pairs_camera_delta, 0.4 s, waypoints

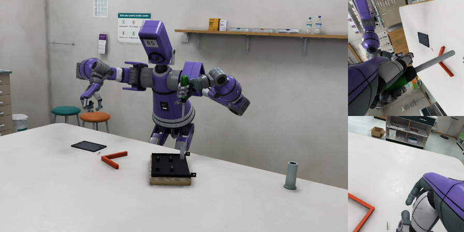R -367 -15 1604, 26 96 10, -71 25 -66, 5, tips 17 32 106, 18 61 107, 7 43 74, -10 40 66. L 18 -81 1533, -52 49 -70, 82 7 -57, 0, tips 66 -95 79, 21 -31 72, 5 -28 60, -10 -25 54. Base. Camera 1324, 4 -97 -23

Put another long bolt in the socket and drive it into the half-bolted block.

R: position x=+5 y=+26 z=+8 rotation rx=+6.3 ry=-10.5 rz=+15.9 grip=+1 thumb thumb_x=+0 thumb_y=+0 thumb_z=+0 index index_x=+0 index_y=-1 index_z=+0 middle middle_x=+0 middle_y=+0 middle_z=+0 ring ring_x=+0 ring_y=+0 ring_z=+0 | L: position x=+0 y=-1 z=+0 rotation rx=+0.2 ry=+0.1 rz=-0.1 thumb thumb_x=-1 thumb_y=+0 thumb_z=+1 index index_x=+1 index_y=+0 index_z=-6 middle middle_x=+0 middle_y=-4 middle_z=-2 ring ring_x=-1 ring_y=-4 ring_z=-4 | base forward=+0 left=+0 turn_left=+0.0
